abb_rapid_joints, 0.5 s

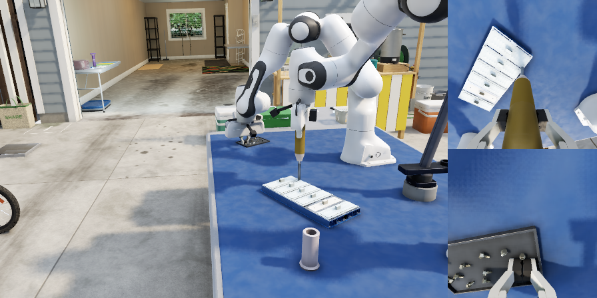R joints -15 34 -14 127 22 21 -156, 519 -637 775, 0 0 -100, 95 31 0, 2. L joints 30 16 27 119 -10 47 39, 381 -124 967, -1 0 -100, -41 -91 1, 35. Camera 710 1047 1322, -5 -94 -33, -100 6 -3
T_ROB_R: MoveAbsJ [-14.8,34.0,-13.8,126.7,22.3,21.3,-155.6], vmax, fine, tool0;
T_ROB_R: g_MoveTo 2.0;
T_ROB_L: MoveAbsJ [29.8,16.4,27.5,118.8,-9.5,47.2,38.7], vmax, fine, tool0;
T_ROB_L: g_MoveTo 34.5;

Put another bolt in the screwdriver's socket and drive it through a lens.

T_ROB_R: g_MoveTo 4.3;
T_ROB_L: MoveAbsJ [29.9,16.6,27.3,119.5,-10.0,46.1,39.0], vmax, fine, tool0;
T_ROB_L: g_MoveTo 24.6;
